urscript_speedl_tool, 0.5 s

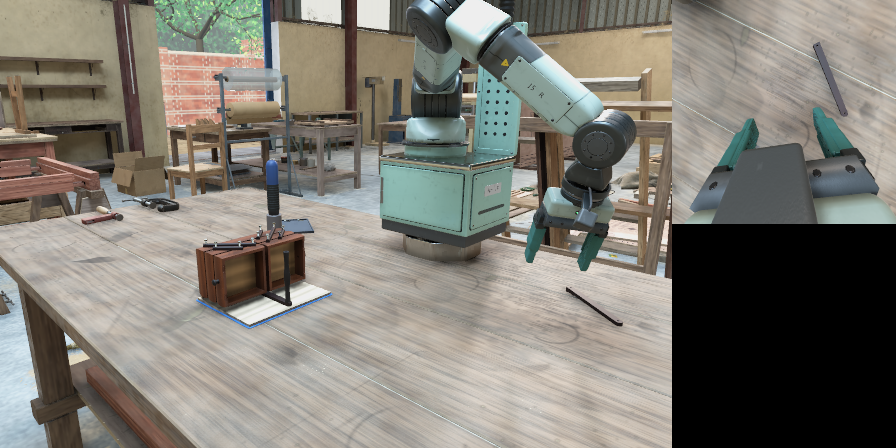R 380 278 807, -7 94 34, 98 12 -14, 79. Camera 389, 0 26 97, 100 1 0

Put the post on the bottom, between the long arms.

speedl(in_tool([-0.015, 0.117, 0.056, -0.06, 0.02, -0.47]), a=5)
rq_move(40)
